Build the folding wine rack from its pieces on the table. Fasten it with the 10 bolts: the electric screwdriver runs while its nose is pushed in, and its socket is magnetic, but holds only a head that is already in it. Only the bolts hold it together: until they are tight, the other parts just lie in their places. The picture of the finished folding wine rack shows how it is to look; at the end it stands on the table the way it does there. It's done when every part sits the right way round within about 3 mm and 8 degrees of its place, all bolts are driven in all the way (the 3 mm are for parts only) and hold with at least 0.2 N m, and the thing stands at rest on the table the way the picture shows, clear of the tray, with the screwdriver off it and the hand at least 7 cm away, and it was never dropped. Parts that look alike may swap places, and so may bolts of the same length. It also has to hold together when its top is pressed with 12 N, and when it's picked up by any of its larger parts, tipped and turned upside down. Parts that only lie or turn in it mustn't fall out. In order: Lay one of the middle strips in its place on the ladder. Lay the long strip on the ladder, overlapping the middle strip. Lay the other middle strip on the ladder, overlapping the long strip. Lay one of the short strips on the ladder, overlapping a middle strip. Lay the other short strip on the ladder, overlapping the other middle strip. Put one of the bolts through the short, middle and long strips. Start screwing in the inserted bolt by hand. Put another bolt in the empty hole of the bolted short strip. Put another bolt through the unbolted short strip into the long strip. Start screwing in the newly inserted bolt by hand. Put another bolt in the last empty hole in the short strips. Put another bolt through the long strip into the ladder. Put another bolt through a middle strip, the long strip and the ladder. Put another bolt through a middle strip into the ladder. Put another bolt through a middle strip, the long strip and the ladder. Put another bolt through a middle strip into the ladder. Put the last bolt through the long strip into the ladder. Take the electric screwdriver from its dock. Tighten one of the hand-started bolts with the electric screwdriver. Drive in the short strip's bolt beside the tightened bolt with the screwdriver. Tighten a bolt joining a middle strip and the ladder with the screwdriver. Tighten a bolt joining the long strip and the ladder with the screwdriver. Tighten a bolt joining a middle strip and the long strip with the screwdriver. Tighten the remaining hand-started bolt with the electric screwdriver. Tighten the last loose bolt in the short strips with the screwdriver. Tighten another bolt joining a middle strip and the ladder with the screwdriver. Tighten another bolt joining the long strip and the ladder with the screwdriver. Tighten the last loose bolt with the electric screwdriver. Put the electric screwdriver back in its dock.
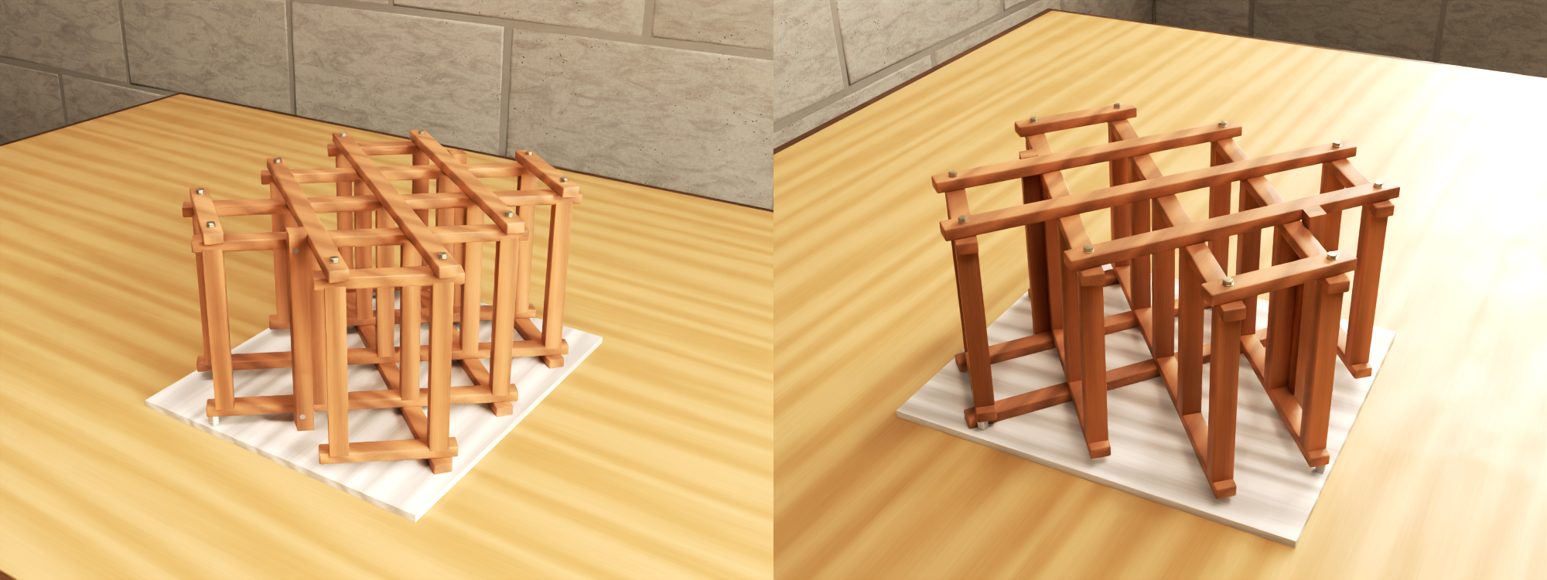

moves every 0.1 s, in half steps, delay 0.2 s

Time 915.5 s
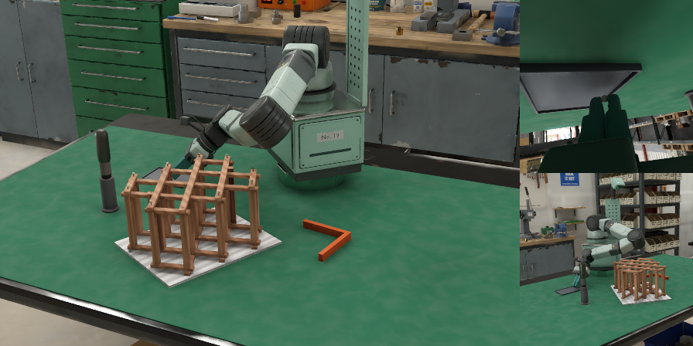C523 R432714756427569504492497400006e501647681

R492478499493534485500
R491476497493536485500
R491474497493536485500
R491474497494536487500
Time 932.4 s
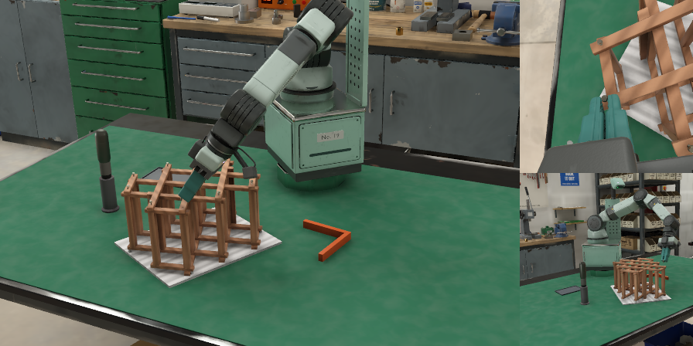C523 R457673626442581503524513596006e537590681

R500514500
R500508500
hold
hold
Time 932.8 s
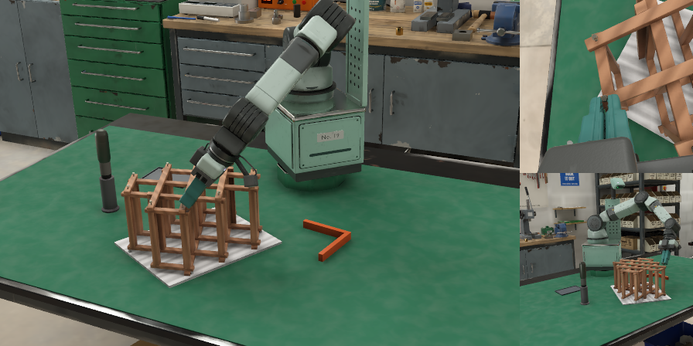C523 R457676626441581505525513596006e538593680

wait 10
R500502500
R500504500
R500506500
R500506500
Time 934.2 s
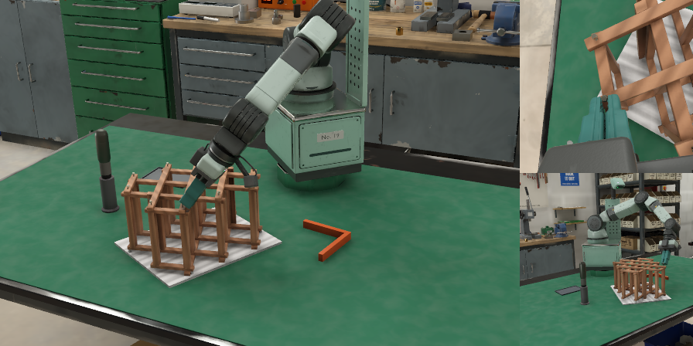C523 R457676626441581505525513596006e538593680

R500508500
R500500500500500500500
hold
hold
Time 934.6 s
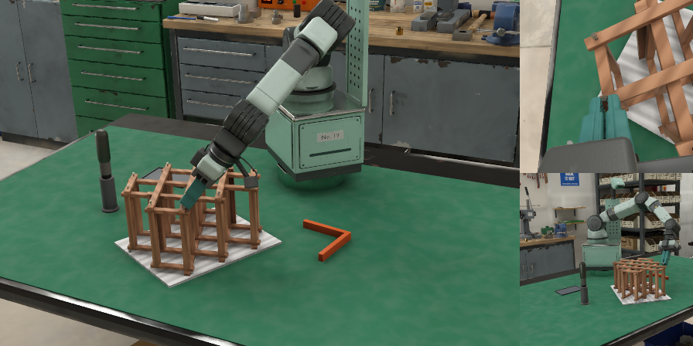C523 R457676626441580505525513596006e538593680

hold
hold
hold
hold
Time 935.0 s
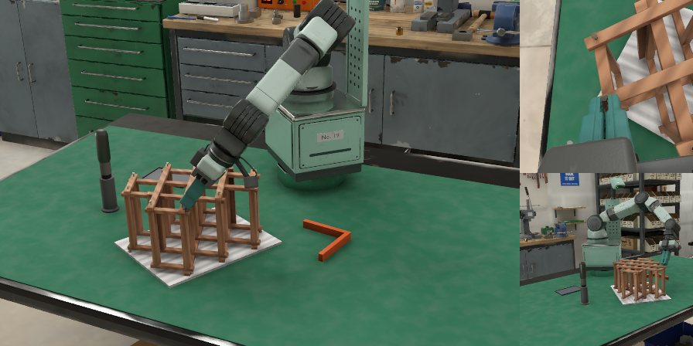C523 R457676626441580505525513596006e538593680

hold
hold
hold
hold
